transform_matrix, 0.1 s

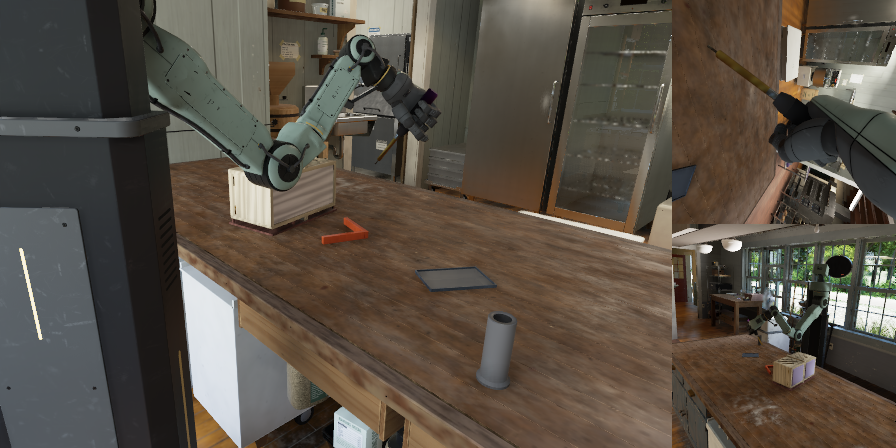R 469 -581 286, -53 -59 -61, 82 -55 -18, 0, tips 44 76 123, 27 50 77, 7 48 77, -14 45 71. Base. Camera -622 -312 425, 95 -3 -32, -3 -100 2
matrix: 0.226 0.817 -0.531 0.469 0.597 -0.547 -0.587 -0.581 -0.770 -0.184 -0.611 0.286; gripper: 0.000; thumb: 0.044 0.076 0.123; index: 0.027 0.050 0.077; middle: 0.007 0.048 0.077; ring: -0.014 0.045 0.071
base: 0.000 0.000 0.000

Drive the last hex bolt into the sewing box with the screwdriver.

matrix: 0.160 0.869 -0.468 0.511 0.558 -0.471 -0.683 -0.561 -0.814 -0.152 -0.561 0.304; thumb: 0.043 0.078 0.122; index: 0.027 0.056 0.070; middle: 0.007 0.050 0.076; ring: -0.014 0.045 0.070
